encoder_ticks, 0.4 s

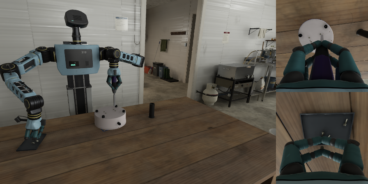R joints 67 44 -91 74 -105 78 50, 506 -310 794, -10 -14 -99, -95 30 5, 0, tips 19 -6 107, 19 4 108, -19 5 108, -19 -5 108. L joints 74 49 -67 115 -95 104 147, 426 172 1016, 0 -1 -100, 12 99 -1, 0, tips 19 7 129, 19 -9 129, -19 -9 129, -19 10 130. Torso joints 719. Base. Camera 1443 -146 1320, -86 42 -30, 43 90 2
2815,2550,1014,2890,849,2941,2619,0,19,-6,107,19,4,108,-19,5,108,-19,-5,108,2890,2605,1291,3361,967,3235,3717,0,19,7,129,19,-9,129,-19,-9,129,-19,10,130,719,0,0,2048

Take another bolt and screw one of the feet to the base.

2855,2523,1017,2990,882,2973,2279,0,19,1,102,19,-6,99,-19,-5,98,-19,6,98,2944,2663,1291,3333,1016,3249,3731,0,18,-5,123,19,13,117,-19,13,117,-19,-13,117,723,0,0,2048
